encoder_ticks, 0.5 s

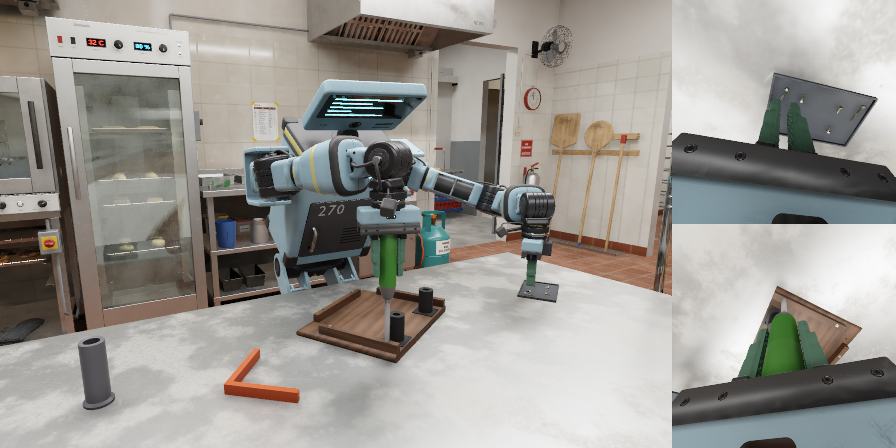R joints 124 19 -83 47 87 -98 49, 680 -221 183, 0 0 -100, -36 -93 0, 34. L joints 95 42 -61 81 70 -98 65, 589 317 47, 0 0 -100, -54 84 0, 10. Torso joints 354. Base. Camera 1323 -665 421, -87 45 -19, 46 89 -1
3462,2268,1102,2578,3037,934,2600,34,3128,2531,1357,2973,2839,937,2790,10,354,0,0,2048

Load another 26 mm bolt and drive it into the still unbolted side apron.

3458,2267,1099,2577,3033,938,2600,24,3124,2529,1356,2968,2835,943,2787,10,354,0,0,2048
